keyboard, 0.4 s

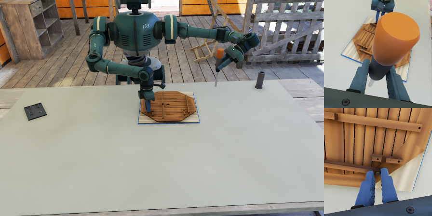R -87 751 1127, 0 100 0, 35 0 -94, 12. L 292 547 1219, -79 60 -16, -21 -1 98, 29. Base. Camera 793, -1 55 83, 100 1 0

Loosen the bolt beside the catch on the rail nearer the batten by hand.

R> q3 x12 L> x29
